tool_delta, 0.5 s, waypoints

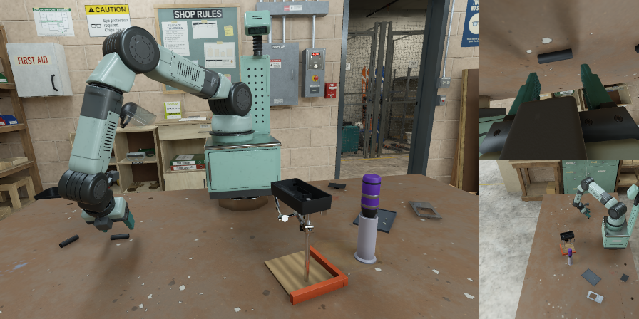R -368 348 675, -8 76 64, -99 0 -13, 63. Camera 391, -1 24 97, 100 4 0

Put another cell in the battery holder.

R510499511
